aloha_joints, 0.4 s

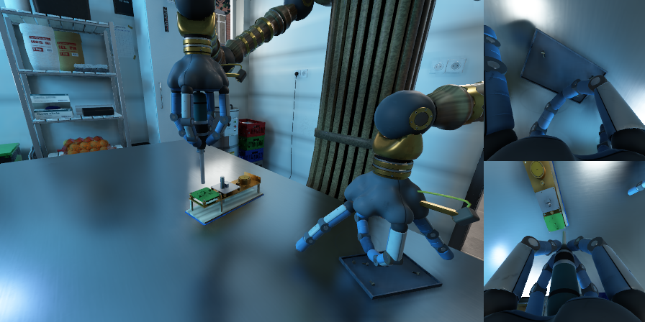R joints 12 54 -65 81 49 -104 17, 711 44 229, 0 0 -100, 77 63 0, 24, tips 0 -21 178, 21 0 178, -1 23 178, -23 -1 178. L joints 83 54 -117 106 47 -79 -95, 508 379 21, 0 0 -100, 65 76 0, 0, tips 0 9 163, 143 0 160, 0 -10 163, -140 0 162. Torso joints 473. Base. Camera 945 519 345, -57 -76 -32, -80 60 1
[1.448, 0.944, -2.035, 1.841, 0.824, -1.375, -1.660, 0.00, 0.000, 0.009, 0.163, 0.143, 0.000, 0.160, 0.000, -0.010, 0.163, -0.140, 0.000, 0.162, 0.201, 0.937, -1.134, 1.417, 0.847, -1.815, 0.289, 0.13, 0.000, -0.021, 0.178, 0.021, 0.000, 0.178, -0.001, 0.023, 0.178, -0.023, -0.001, 0.178, 0.473, 0.000, 0.000, 0.000]

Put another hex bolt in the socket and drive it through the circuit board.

[1.487, 0.918, -2.132, 1.963, 0.746, -1.412, -1.544, 0.00, 0.000, 0.009, 0.162, 0.143, 0.000, 0.160, 0.000, -0.010, 0.162, -0.140, 0.000, 0.162, 0.201, 0.938, -1.134, 1.417, 0.848, -1.816, 0.288, 0.05, 0.001, 0.007, 0.159, -0.018, 0.000, 0.149, -0.002, -0.016, 0.150, 0.016, 0.000, 0.150, 0.473, 0.000, 0.000, 0.000]
